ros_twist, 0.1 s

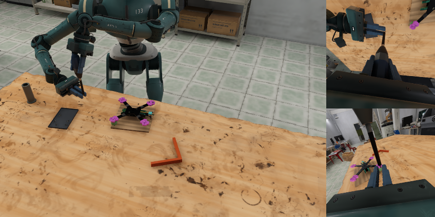R 476 -207 141, 58 80 -15, 81 -58 -1, 10. L 489 -202 289, 37 -26 -89, 58 82 0, 34. Base. Camera 1518 139 905, -77 3 -63, 3 100 0

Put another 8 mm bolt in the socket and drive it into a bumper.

right_twist: {linear: {x: -0.019, y: -0.039, z: -0.001}, angular: {x: 0.00, y: 0.00, z: 0.00}}
right_gripper: {position: 0.010}
left_twist: {linear: {x: 0.009, y: 0.040, z: 0.055}, angular: {x: 0.00, y: 0.00, z: 0.00}}
left_gripper: {position: 0.000}
cmd_vel: {linear: {x: 0.000, y: 0.000}, angular: {z: 0.00}}
